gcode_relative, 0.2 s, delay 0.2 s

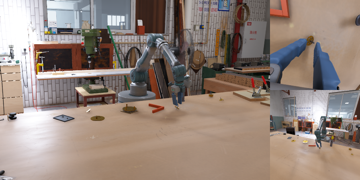R 567 78 54, -20 20 -96, -20 95 24, 27. Base. Camera 2068 -943 534, -89 40 -22, 41 91 1

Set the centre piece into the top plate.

G91 G1 X-2.9 Y2.4 Z0.0 A-5.8 B-0.5 C12.7 S20.7
